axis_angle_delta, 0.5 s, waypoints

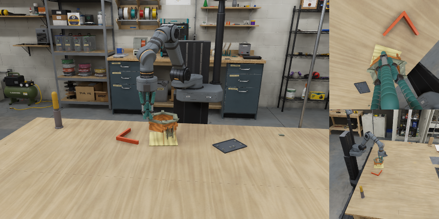R 533 -224 153, 0 0 -100, -37 -93 0, 19. Base. Camera 1678 -31 595, -94 -9 -33, -10 100 0

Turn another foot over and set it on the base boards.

position: -0.1 0.2 -0.5; rotation: -0.99 -0.10 0.01 0.5; gripper: 1.4
base: 0.0 0.0 0.0
